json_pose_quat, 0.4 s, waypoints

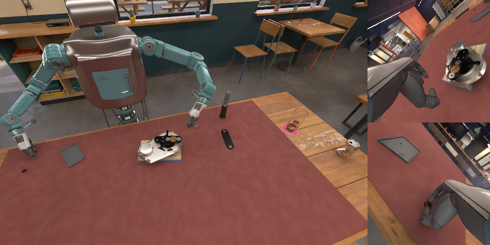R 286 -532 -4, 2 1 -100, 96 26 2, 8, tips 18 31 106, 18 63 107, 7 44 65. L 485 379 156, 16 -17 -97, -68 70 -23, 21, tips 17 -22 106, 17 -72 108, 6 -44 74. Base. Camera 1103 136 850, -67 21 -71, 29 96 1
{"right": {"position": [0.286, -0.532, -0.004], "rotation": [0.006, 0.607, 0.795, 0.009], "gripper": 0.008, "thumb": [0.018, 0.031, 0.106], "index": [0.018, 0.063, 0.107], "middle": [0.007, 0.044, 0.065]}, "left": {"position": [0.485, 0.379, 0.156], "rotation": [0.044, -0.375, 0.920, -0.108], "gripper": 0.021, "thumb": [0.017, -0.022, 0.106], "index": [0.017, -0.072, 0.108], "middle": [0.006, -0.044, 0.074]}, "base": [0.000, 0.000, 0.000]}

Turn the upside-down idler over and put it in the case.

{"right": {"position": [0.285, -0.531, 0.001], "rotation": [0.001, 0.608, 0.794, 0.006], "gripper": 0.000, "thumb": [0.018, 0.037, 0.104], "index": [0.019, 0.059, 0.105], "middle": [0.007, 0.044, 0.064]}, "left": {"index": [0.017, -0.071, 0.108], "middle": [0.006, -0.043, 0.074]}}
